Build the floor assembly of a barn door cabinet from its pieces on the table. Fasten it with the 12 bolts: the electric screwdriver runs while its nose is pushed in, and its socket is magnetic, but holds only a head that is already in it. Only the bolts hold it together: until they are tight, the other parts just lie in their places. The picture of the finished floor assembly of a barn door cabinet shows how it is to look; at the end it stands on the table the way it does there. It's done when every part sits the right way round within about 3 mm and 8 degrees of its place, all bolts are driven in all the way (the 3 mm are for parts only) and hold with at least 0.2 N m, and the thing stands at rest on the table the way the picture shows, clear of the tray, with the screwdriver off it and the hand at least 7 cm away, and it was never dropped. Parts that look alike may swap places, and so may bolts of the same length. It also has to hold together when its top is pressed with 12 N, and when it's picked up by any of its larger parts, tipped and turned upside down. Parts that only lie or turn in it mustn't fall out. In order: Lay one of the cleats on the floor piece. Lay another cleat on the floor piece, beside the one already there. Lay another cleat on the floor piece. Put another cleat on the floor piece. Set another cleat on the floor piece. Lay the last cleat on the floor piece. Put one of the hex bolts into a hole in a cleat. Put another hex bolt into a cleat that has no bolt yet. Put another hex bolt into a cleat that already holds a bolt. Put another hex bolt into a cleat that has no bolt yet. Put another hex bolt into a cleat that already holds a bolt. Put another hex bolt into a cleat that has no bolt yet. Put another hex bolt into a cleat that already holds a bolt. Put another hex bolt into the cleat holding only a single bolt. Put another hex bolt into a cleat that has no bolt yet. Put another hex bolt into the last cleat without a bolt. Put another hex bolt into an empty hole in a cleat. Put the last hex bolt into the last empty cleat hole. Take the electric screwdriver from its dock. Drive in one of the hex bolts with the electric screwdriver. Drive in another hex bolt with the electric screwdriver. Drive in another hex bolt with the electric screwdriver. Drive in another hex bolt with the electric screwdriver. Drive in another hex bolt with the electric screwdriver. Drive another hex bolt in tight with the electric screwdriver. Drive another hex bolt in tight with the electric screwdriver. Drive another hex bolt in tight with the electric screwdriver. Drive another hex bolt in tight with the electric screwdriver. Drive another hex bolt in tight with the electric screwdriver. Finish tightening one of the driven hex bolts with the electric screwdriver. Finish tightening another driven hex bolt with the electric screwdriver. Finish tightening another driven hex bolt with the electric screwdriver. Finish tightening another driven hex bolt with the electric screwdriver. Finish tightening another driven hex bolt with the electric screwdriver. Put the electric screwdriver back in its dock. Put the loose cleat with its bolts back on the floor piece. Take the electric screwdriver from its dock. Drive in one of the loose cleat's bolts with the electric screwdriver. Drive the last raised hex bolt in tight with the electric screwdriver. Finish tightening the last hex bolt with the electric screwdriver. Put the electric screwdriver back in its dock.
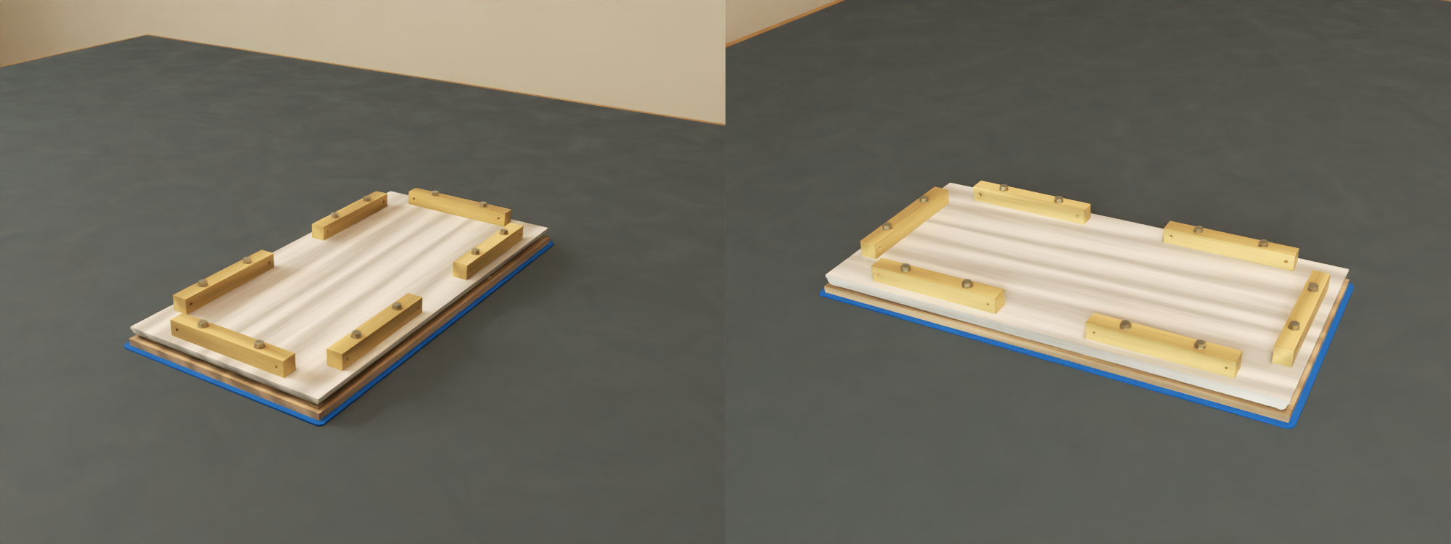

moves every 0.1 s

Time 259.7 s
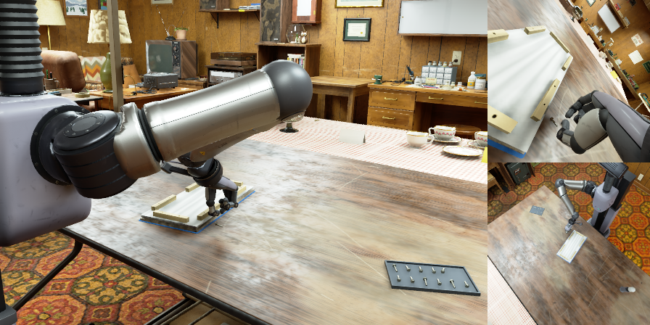C516 R486599499500600500562500579000t514530591i515549592m506537562r492534555e513518429

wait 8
R499500500
R499502500500498500500
R499505500500497500500
R498510500500496500500
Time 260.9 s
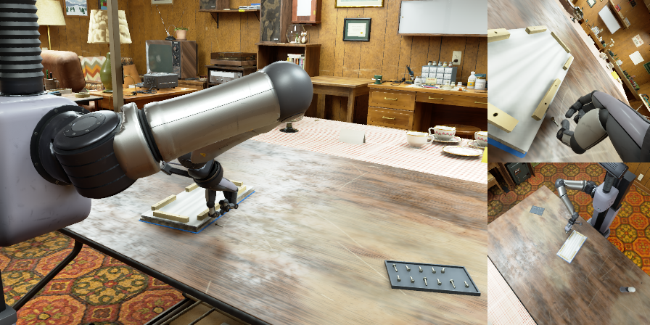C516 R486600499500600500560500580000t514530591i515549592m506537562r492534555e514518428

R498514500
R498515501500498500500
R498515501
R499512501500499500500
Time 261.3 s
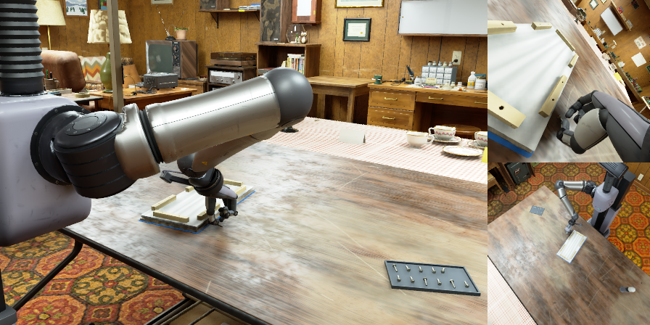C516 R486604499500600500559500581000t514530591i515549592m506537562r492534555e514521430

R499509500
R499506500
hold
hold
Rt500502500i500499500
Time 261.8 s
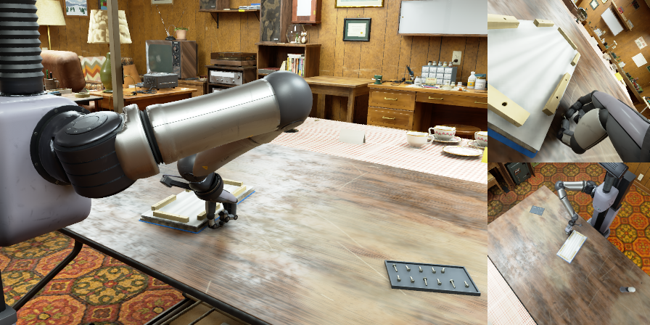C516 R486606499500600500558500581000t514530591i515549591m506537562r492534555e514522431

Rt500505500i500495500
hold
R499501500t500504500
Rt500500499i500499500
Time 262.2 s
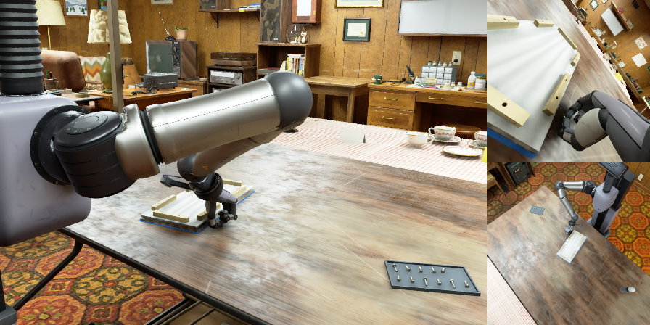C516 R486606499500600500558500581000t514534591i516546592m506537562r492534555e514522431

Rm500500499r500500499
Rm500500498r500500498
Rt500502500i500499500
Rt501502500
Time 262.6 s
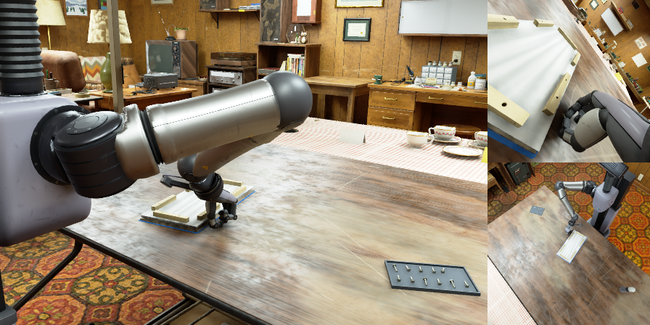C516 R486606499500600500558500581000t514534590i516545591m506537560r492534553e514522431

Rm500500499r500500499
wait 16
Ri500498499
hold
R499500500t500501500
R499498500
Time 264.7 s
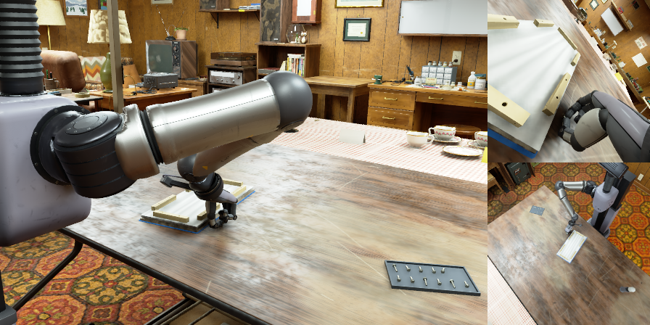C516 R486606499500600500558500581000t514534590i516545591m506537559r492534553e514522431

R499494500500497500500
R499488500500494500500
R500480500500490500500e502490484
R500472500500486500500
